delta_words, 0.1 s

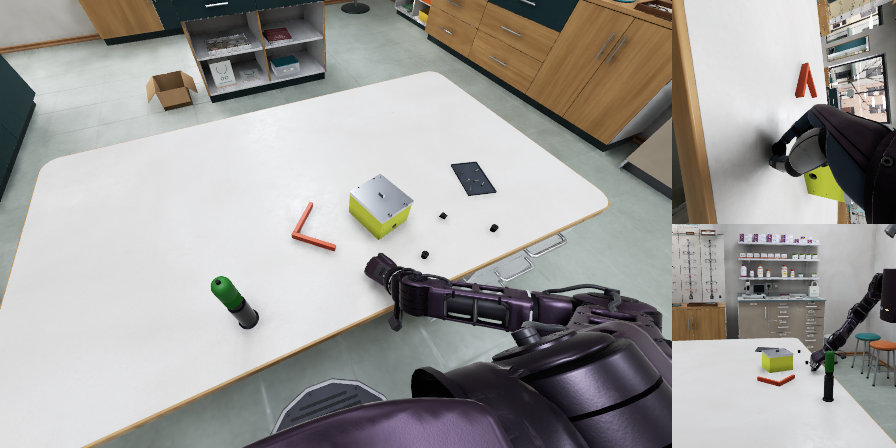R 116 651 314, 28 87 41, -81 -1 58, 6, tips 13 25 105, 13 50 106, 6 37 55, -8 35 49, -18 35 44. Base. Head -18 54. Camera 1426, 0 81 59, 100 0 0

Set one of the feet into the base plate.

R down 3 near 1 tipaway 8 tipright 6 close 6t500508498i501492498m500500501r500500500l500499501 B500500500
